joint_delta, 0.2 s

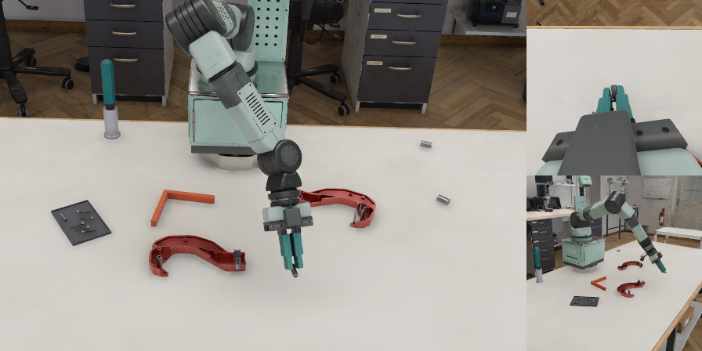R joints 15 63 39 106 44 -31 -70, 586 116 98, 60 15 -79, 25 -97 0, 11. Camera 1730 -39 1091, -83 6 -56, 4 100 5

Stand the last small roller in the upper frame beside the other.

R463431391483601688369497
